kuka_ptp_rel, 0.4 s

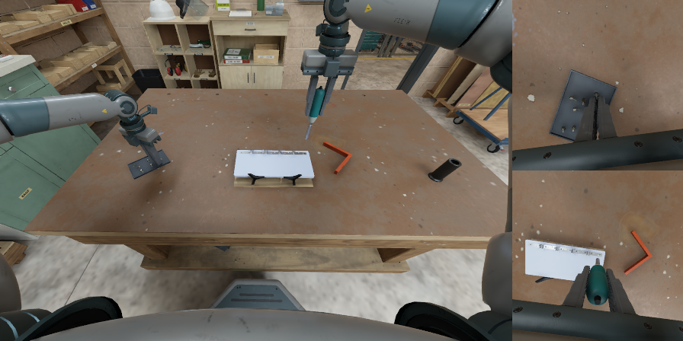R joints 110 32 -98 88 -74 94 -124, 650 -179 240, 0 -1 -100, 0 -100 1, 32. L joints 98 56 -113 91 -86 73 14, 622 426 15, 0 0 -100, -34 -94 0, 5. Torso joints 593. Base. Camera 133 2 553, 64 1 -77, 2 -100 0

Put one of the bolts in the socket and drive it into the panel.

R: GRIP(0.4)
L: PTP_REL {A1 -0.09, A2 -0.34, A3 0.08, A4 -0.35, A5 0.10, A6 0.01, A7 -0.03}
L: GRIP(7.4)
